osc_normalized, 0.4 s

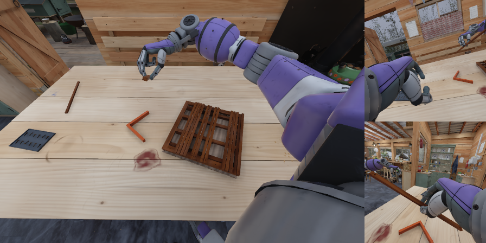R 558 -202 252, -25 58 -78, 55 74 38, 7, tips 16 38 123, 24 60 125, 7 60 125, -10 43 56. L 468 273 232, 20 -52 -83, -82 38 -43, 13, tips 18 -27 107, 17 -66 108, 7 -44 74, -10 -41 66. Base. Head -38 51. Camera 161 -47 493, 49 -38 -78, -62 -79 0

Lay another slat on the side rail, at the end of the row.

[-0.186, -0.103, -0.080, -0.028, -0.262, 0.386, 1.00, 0.000, 0.000, 0.000, 0.000, 0.000, 0.000, 0.000, 0.000, 0.000, 0.000, 0.000, 0.000, 0.000, 0.000, 0.000, 0.000, 0.000, 0.000, 0.73, 0.000, 0.000, 0.000, 0.000, 0.000, 0.000, 0.000, 0.000, 0.000, 0.000, 0.000, 0.000, 0.000, 0.000, 0.000, 0.000, 0.000]
